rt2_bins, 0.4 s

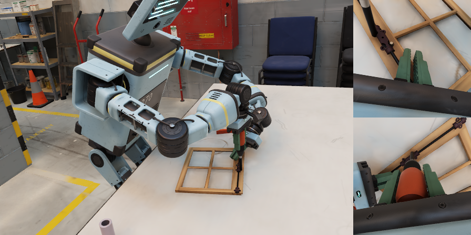R 501 -67 131, 0 0 -100, -21 -98 0, 38. L 457 2 26, -41 -72 -56, -87 49 0, 7. Base. Camera 775 -1096 755, -41 81 -42, 91 41 -11

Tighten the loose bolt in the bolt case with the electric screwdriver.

0 128 127 136 128 128 128 255 128 128 128 128 128 128 235 128 128 128
